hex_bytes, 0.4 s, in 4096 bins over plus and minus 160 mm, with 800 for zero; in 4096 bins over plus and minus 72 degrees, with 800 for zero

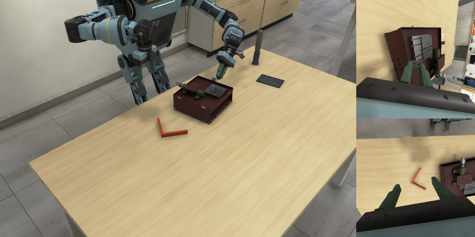R -148 721 1249, 0 100 0, 57 0 82, 80. L 226 871 1480, -38 68 -63, -68 -67 -31, 18. Base. Camera 1768, 0 62 78, 100 0 0

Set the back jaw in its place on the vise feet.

80080080080080080044CA13A8D9EB780830C1CFFF800800800
